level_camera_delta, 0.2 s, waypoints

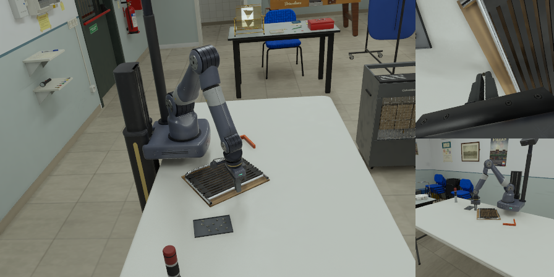R 34 937 1257, 5 100 2, -33 0 94, 6. Base. Camera 986, -5 48 88, 100 10 0

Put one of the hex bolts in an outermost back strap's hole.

R529500536495496513494 B500500500
